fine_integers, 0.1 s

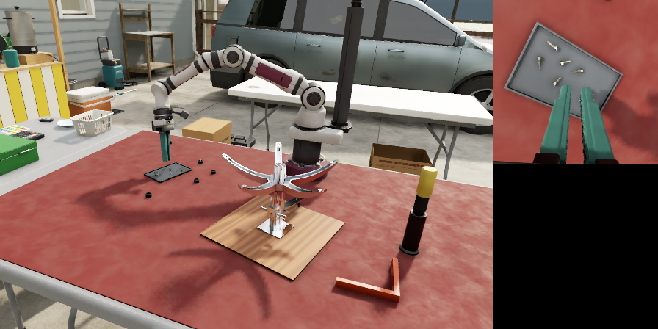R 216 -465 58, 22 16 -96, 97 10 24, 11. Camera 1217 218 557, -86 -32 -40, -36 93 3
21579,-46462,5809,20307,22795,4209,1093

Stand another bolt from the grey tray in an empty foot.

22747,-47040,5931,18721,24012,2435,1093
